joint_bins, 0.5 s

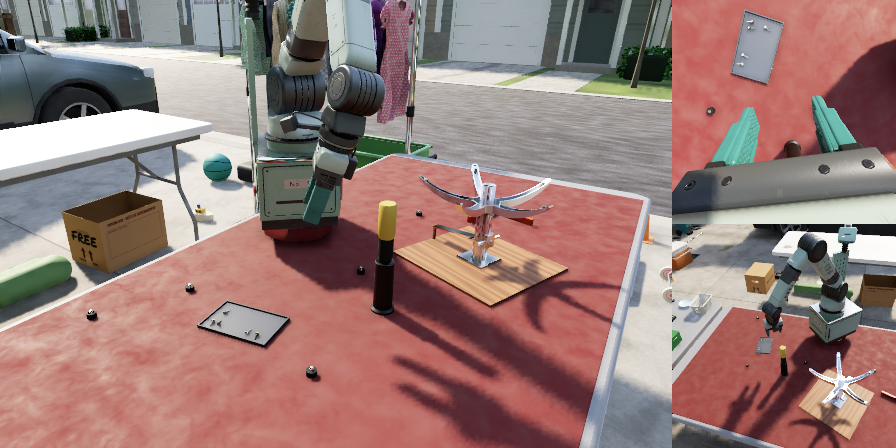R joints 72 29 -13 117 -16 44 -64, -18 -421 224, -31 12 -94, 14 99 8, 62. Camera -134 -1239 548, 18 90 -40, 98 -19 1

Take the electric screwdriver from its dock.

128 106 160 120 167 132 106 167
